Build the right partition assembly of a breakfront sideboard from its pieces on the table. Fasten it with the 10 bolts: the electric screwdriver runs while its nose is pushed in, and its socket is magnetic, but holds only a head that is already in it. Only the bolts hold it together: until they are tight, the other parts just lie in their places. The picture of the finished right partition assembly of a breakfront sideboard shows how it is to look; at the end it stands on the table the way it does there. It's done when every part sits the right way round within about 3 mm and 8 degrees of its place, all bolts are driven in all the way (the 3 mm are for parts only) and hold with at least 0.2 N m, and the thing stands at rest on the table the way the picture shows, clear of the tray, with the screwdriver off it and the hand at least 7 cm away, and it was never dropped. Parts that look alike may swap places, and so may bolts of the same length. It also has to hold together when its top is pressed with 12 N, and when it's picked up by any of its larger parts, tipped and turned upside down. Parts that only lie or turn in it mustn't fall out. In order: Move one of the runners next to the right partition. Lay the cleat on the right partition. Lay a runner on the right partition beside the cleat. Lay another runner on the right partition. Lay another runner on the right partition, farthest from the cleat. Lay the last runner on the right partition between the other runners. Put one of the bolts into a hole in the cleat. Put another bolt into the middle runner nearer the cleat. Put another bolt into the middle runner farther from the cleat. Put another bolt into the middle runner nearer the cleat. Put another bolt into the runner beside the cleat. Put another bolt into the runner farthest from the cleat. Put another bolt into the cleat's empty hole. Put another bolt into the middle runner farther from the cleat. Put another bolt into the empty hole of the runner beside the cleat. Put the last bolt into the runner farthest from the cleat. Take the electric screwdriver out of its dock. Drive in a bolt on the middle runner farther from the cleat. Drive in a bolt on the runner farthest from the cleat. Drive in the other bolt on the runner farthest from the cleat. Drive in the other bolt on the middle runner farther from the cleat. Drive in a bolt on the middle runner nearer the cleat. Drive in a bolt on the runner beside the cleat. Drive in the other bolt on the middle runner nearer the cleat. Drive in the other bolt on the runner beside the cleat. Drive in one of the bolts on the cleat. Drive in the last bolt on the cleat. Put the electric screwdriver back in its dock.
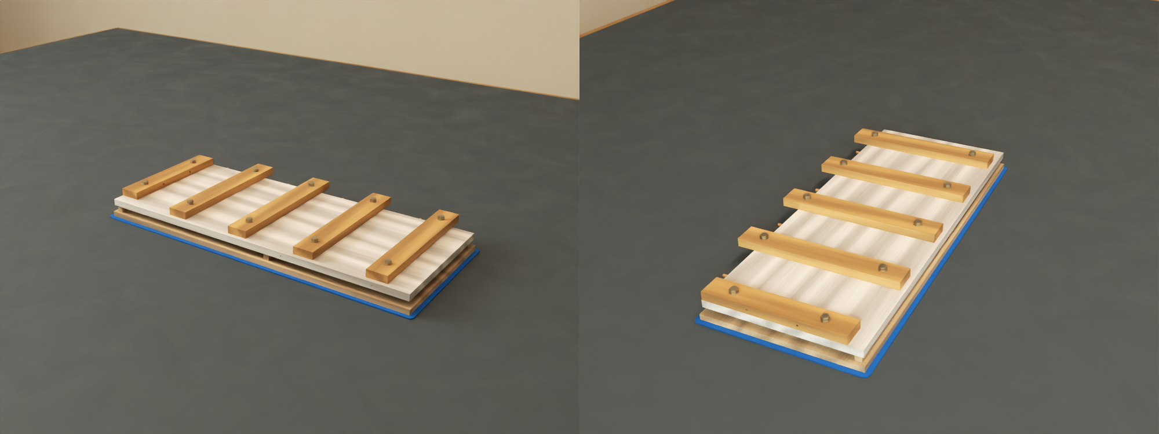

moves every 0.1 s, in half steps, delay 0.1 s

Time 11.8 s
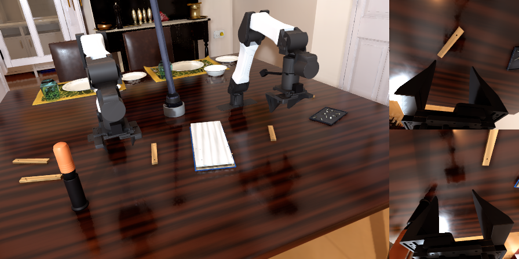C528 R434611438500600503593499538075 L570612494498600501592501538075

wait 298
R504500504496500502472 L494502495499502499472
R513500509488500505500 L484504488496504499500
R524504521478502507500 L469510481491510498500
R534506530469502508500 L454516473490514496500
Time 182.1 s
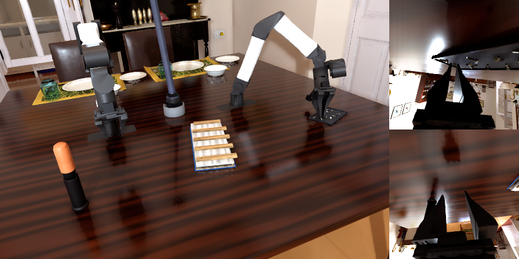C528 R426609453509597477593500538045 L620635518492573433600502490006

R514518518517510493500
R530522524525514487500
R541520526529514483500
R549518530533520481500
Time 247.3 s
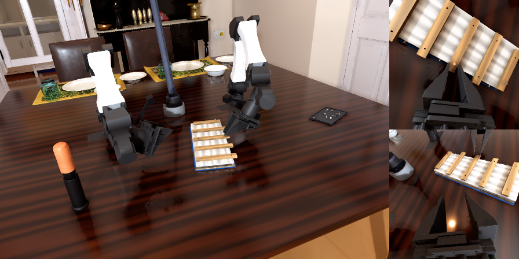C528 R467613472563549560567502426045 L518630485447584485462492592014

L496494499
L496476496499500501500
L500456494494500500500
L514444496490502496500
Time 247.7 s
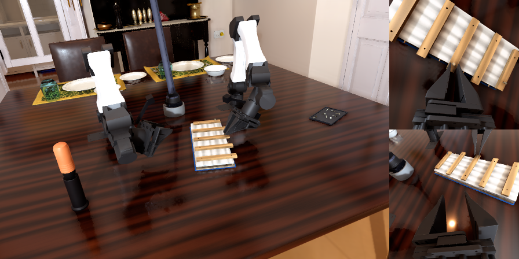C528 R467613472563549560567502426045 L518628485447584485462492592014

L534446501482504490500
L561464506469508481500
L583482512460510473500
L595496525457512464500
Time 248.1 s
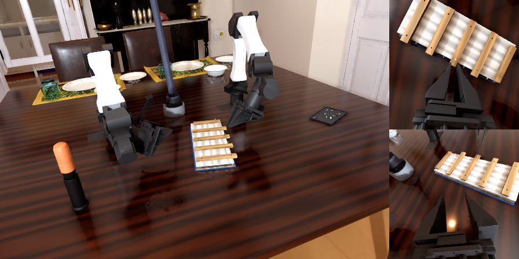C528 R467613472563549560567502426045 L526621485453585475465508593014

L598502534459512459503
L600504538460514454500
L603506540464514450500
L603508546468512445500
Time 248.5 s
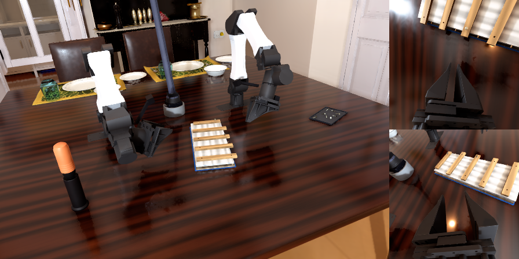C528 R467613472563549560567502426045 L545621491473585455481541589014

L605510550474512442503
L604512552482510442496
L605512550488508441500
L605510550494508444500
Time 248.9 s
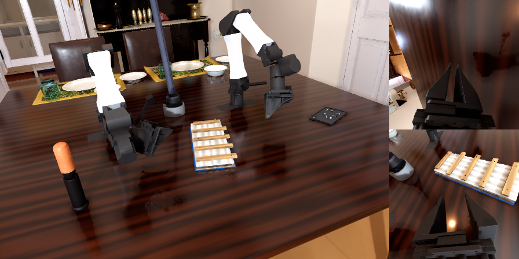C528 R467613472563549560567502426045 L565623500501582442507557582012

L608506550499506446500
L612504545505506449500
L616504544510504450500
L613504544514504457500
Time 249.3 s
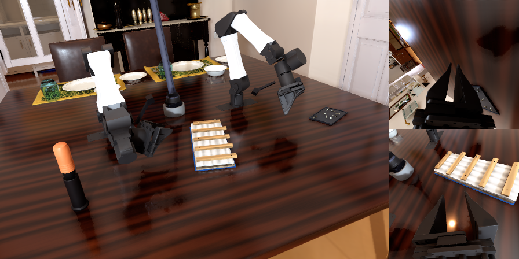C528 R467613472563549560567502426045 L586624509526577442530551581012

L615502542517502462500
L619498541518502465500
L619496541519502466500
L619500544521502470500
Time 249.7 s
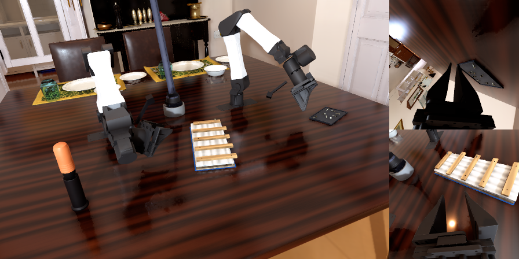C528 R467613472563549560567502426045 L606625518543575450543532585012

L615504545522502475500
L608506550523500477500
L599508550521500479500
L588508548519500482500
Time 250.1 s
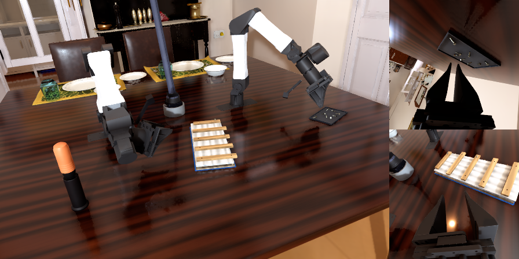C528 R467613472564549560567502426045 L626627527553574460548513587012

L576512543518500486500
L560518535515500489500
L544528526511500491500
L521534519507498495500
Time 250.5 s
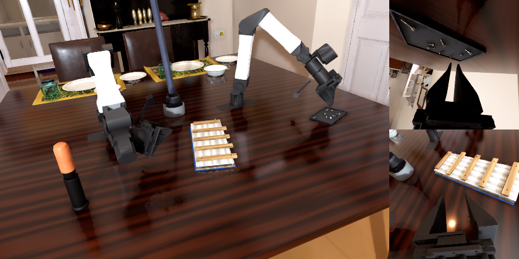C528 R467613472564549560567502426045 L637630534558574467549501587012

L505534512504498498500
L496528510
L496522510
hold
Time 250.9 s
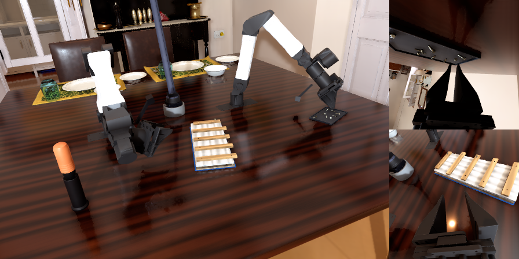C528 R467613472564549560567502426045 L639634534560573467549499587012

hold
hold
hold
hold
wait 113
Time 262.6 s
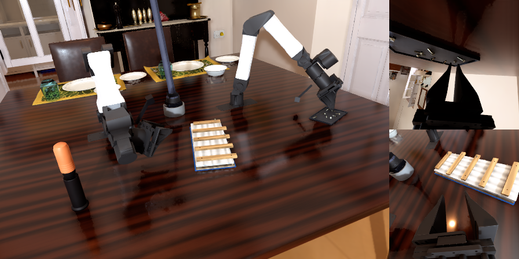C528 R467613472564549560567503426045 L638634535559574467549499587012

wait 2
L503514503504500501500
L504516501503502500500
L507516504503502500500
R500500500 L507512501503504500500
L501514501504502501500
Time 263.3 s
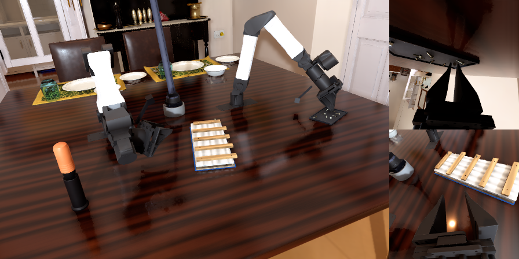C528 R467613472564549560567503426045 L639636535558574467550499587013

L500516503
L500516506503500503500
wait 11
L499516504503500503487
hold
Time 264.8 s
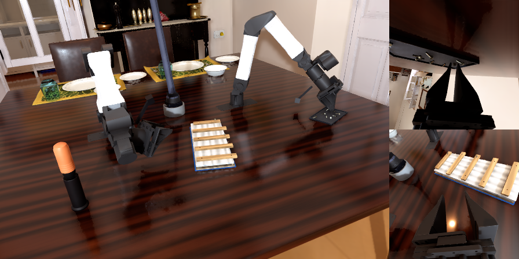C528 R467613472564549560567503426045 L639636535559574468550498586008

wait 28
L499512504
L502488504503500500500
L504462501500498497500
L493444486496500499500
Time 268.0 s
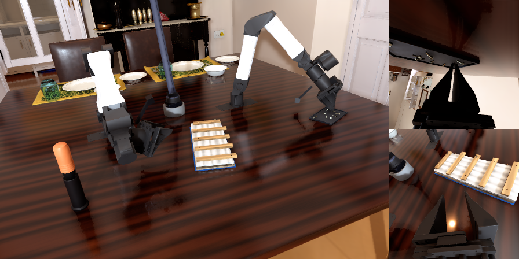C528 R467613472564549560567503426045 L638635534558575468551498586006

L481438467489502501500
L456454450482502508500
L432478438477500514500
L412494433474500520500
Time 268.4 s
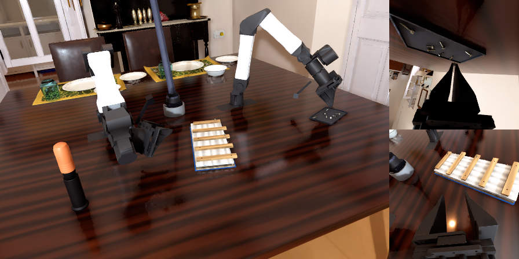C528 R467613472564549560567503426045 L632628528554575462550507586006

L397504436475500526500
L394502439475500528500
L392500442476500530500
L388498446477500533500
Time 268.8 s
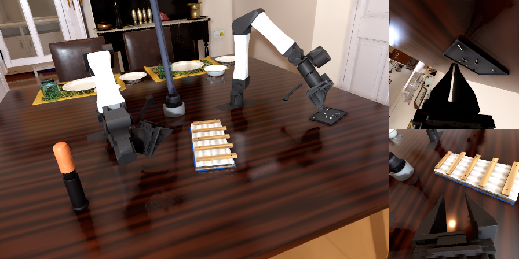C528 R467613472564549560567503426045 L615629516543575450547529584006

L386498450480498535500
L385498452483498538500
L385496452486498543500
L388494449490498547500
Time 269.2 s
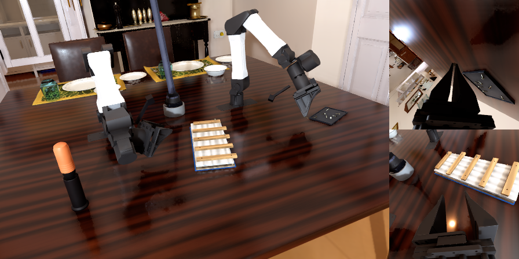C528 R467613472564549560567503426045 L594628506527576440536549579006

L390492446493498550500
L393488446498498551500
L394484441502496555500
L397482438509494556500
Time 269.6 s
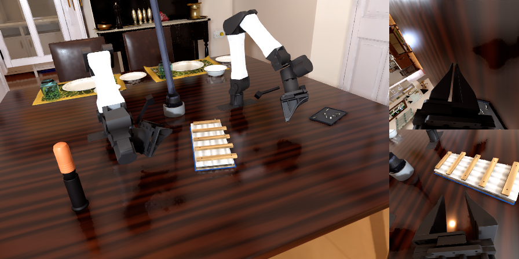C528 R467613472564549560567503426045 L574627495502578438516561577006

L398482437515494556500
L398482437522494554500
L398484437527494554500
L396486440532494552500
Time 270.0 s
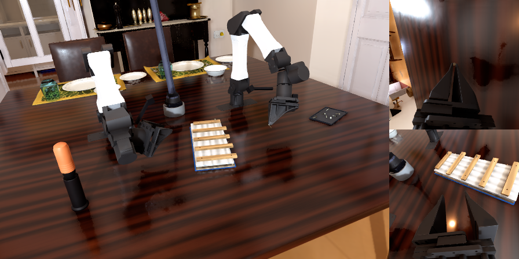C528 R467613472564549560567503426045 L555623483477581446491554584006

L395490444536492547500
L396494451540492543500
L400498457541492539500
L409502465539492532500
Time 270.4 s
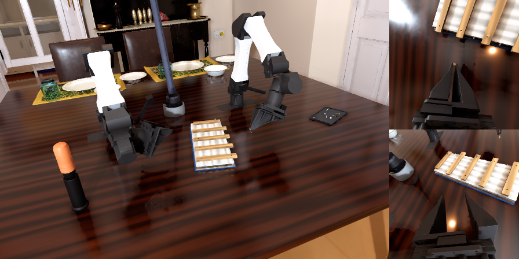C528 R467613472564549560567503426045 L535621473455581463473527592006

L418504473536494526500
L434512481528496520500
L450522488522496514500
L469532496515498508500
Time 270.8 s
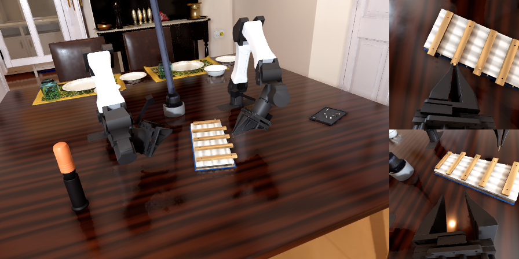C528 R467613472564549560567503426045 L522623468444580477467504594006

L482534500
L490524499502500504500
L493516502
hold
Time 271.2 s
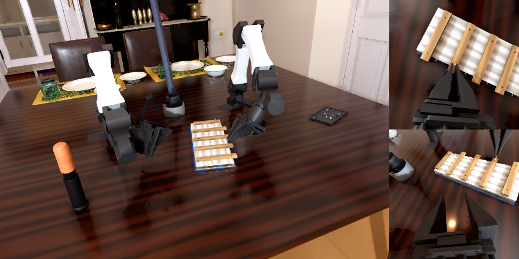C528 R467613472564549560567503426045 L519627467443579480466500594006

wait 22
L497512503506498502500
L500514500509496502500
L499516501509496502500
L497516500509496502500
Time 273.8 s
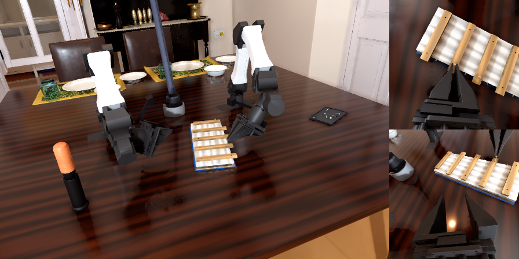C528 R467613472564549560567503426045 L520628467443580480465498594006

L497512500507498501500
L500512500
L500514500
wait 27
L499516501
L499518501507498501500
hold
hold
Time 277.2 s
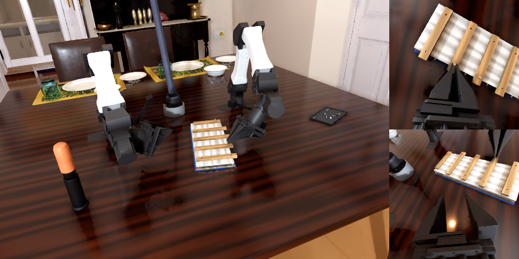C528 R467613472564549560567503426045 L519629468442580482464495593006

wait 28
L503514503504500498500
L508506499500502497500
L508504499498502496500
L508504499498502496500
L507508501
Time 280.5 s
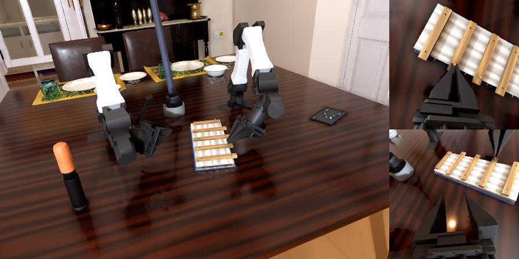C528 R467613472564549560567503426045 L520629468443580481465497594006

L507514501503502497500
L509516502
L507516501504500498500
hold
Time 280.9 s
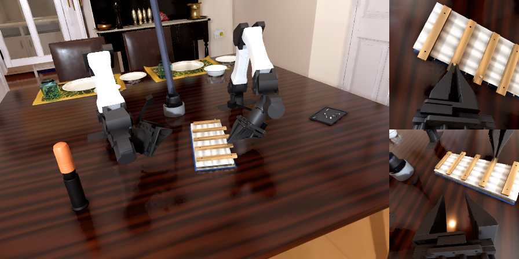C528 R467613472564549560567503426045 L520629468443580482466497594006

hold
hold
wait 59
L506510502503500497514
L506510502503500497508
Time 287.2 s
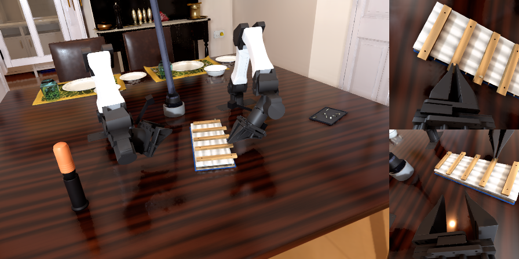C528 R467613472564549560567503426045 L520629468443580482466497594006

hold
L506490500500500500500
L503462497497500503500
L511446494494500500500
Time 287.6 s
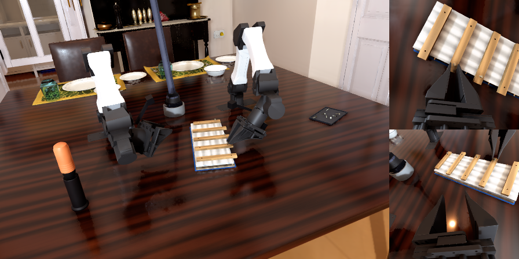C528 R467613472564549560567503426045 L520629468443580482466496594014

L528440490493498493500
L557458487494496489500
L583488488496494489500
L604504491498492487500
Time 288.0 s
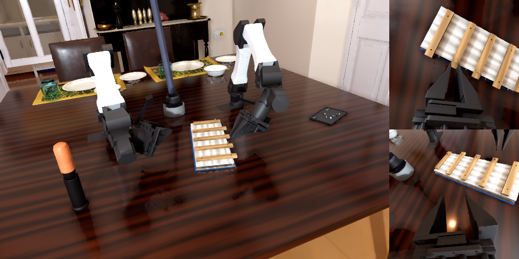C528 R467613472564549560567503426045 L527622467446582481464498593014

L614514494499492486503
L619518504500492484500
L620520512503492484496
L620518521505492486500
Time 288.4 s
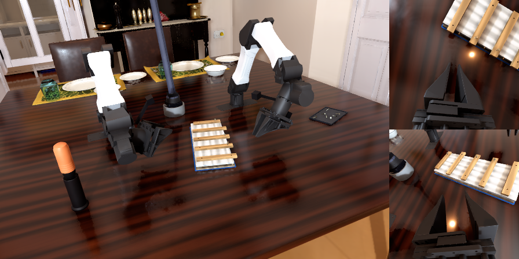C528 R467613472564549560567503426045 L548623466455586475459505591017

L618514527503494487500
L615514532503494487500
L613514538503494487500
L610512544506494487500
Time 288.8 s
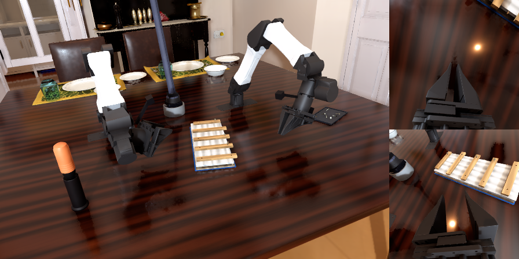C528 R467613472564549560567503426045 L570625471464589474455508589012

L608512550508494488500
L604512557506494490500
L602512566508494491500
L598510570508496491500
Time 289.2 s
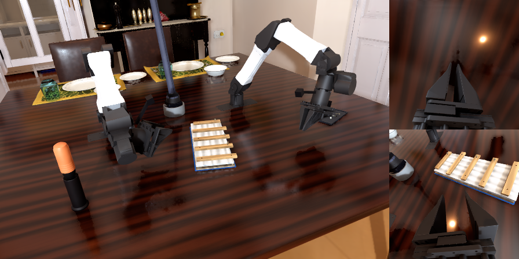C528 R467613472564549560567503426045 L591626480472593475452509587012

L595510573509496492500
L591512581509496492500
L586512587511496494500
L581512593510496495500
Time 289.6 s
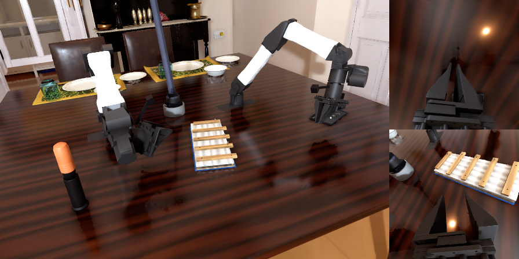C528 R467613472564549560567503426045 L609627494479595478449508586012

L575510596510496495500
L568510598511498496500
L563510601511498496500
L556510603511498499500
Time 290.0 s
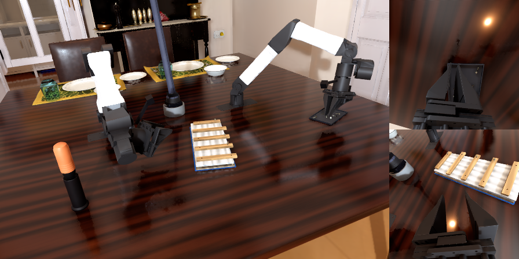C528 R467613472564549560567503426045 L623627512483597483447506585012

L549508605510496501500
L542508598510498501500
L532508587509498502500
L523516574507500504500
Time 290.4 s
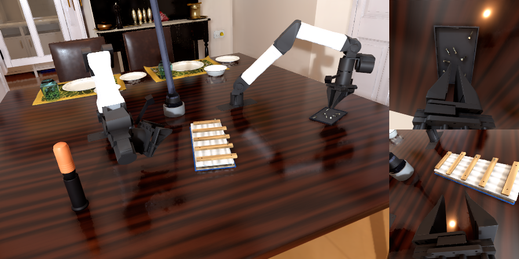C528 R467613472564549560567503426045 L632628530485598487445502584012

L516524560507500507500
L508530542508500509500
L503532524505500510500
L499526513505500507500
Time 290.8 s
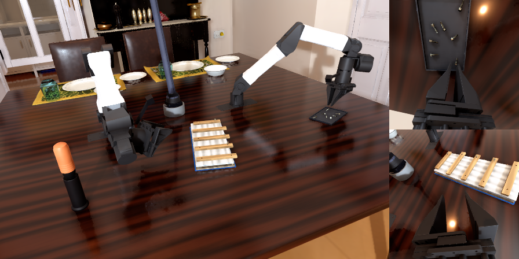C528 R467613472564549560567503426045 L635631539481598490445498583012

L499516510
L502510510503500503500
hold
hold
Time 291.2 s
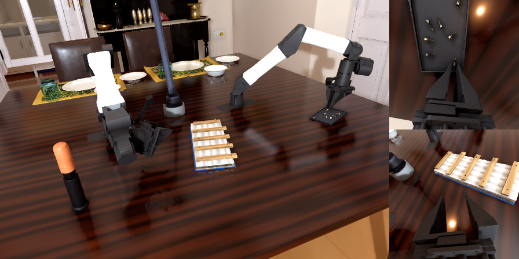C528 R467613472564549560567503426045 L635633540480598491445496583012

hold
hold
hold
L499508507
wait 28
L499514504500502503500
L499520501
L499522501502504504500
L499522504
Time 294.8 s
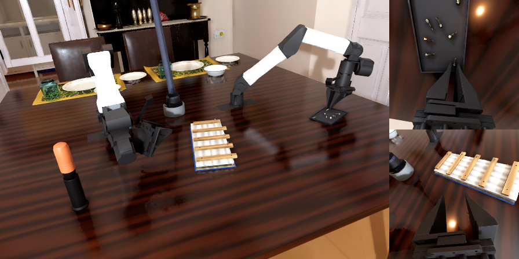C528 R467613472564549560567503426045 L635634540479597491446496584012

L500520506
L502516504
hold
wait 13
L500518503501502501487
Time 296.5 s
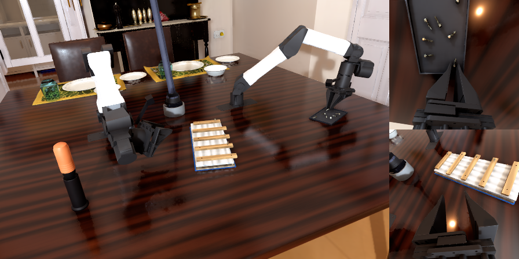C528 R467613472564549560567503426045 L635635540479597491446496584012

hold
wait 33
L502508504501502501500
L504478501498500496500
L504452496497500492500
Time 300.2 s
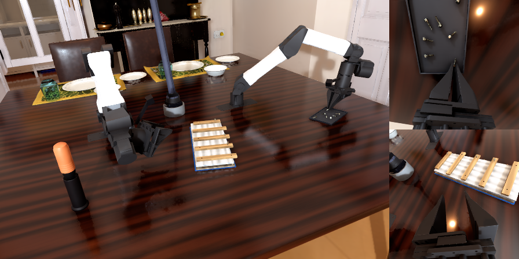C528 R467613472564549560567503426045 L635635540479597491446496584006

L496442486501504487500
L486440477506506481500
L461442460512512481500
L436452446516518482500
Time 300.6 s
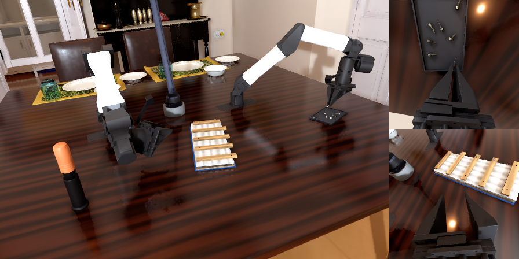C528 R467613472564549560567503426045 L633628537485599494448497585006

L420462440517522483500
L409468446520522483500
L404472458521520479500
L400474465520522475500
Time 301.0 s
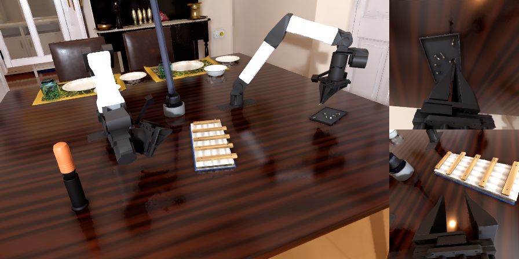C528 R467613472564549560567503426045 L617621525495600508461491592006

L399478472517524472500
L398484477515526471500
L397492478514528467500
L399496475512530462500
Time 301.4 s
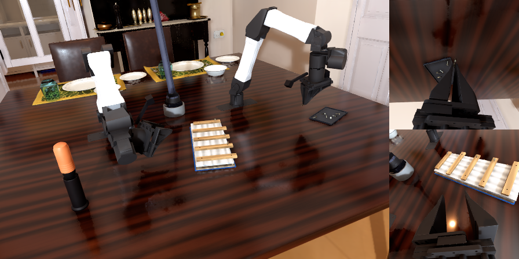C528 R467613472564549560567503426045 L596619519514597518476486596006

L402498469509534460500
L403502459506536460500
L407506448503538460500
L410508436502538462500
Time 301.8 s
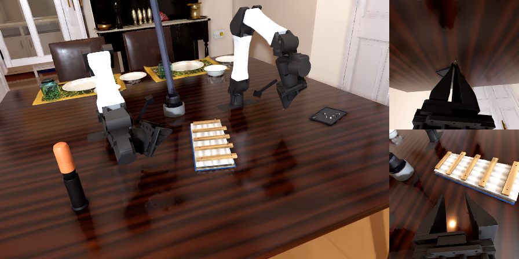C528 R467613472564549560567503426045 L576619511542589517497483599006

L412500428496536465500
L410498423492534469500
L407496424488534471500
L404496431488532474500
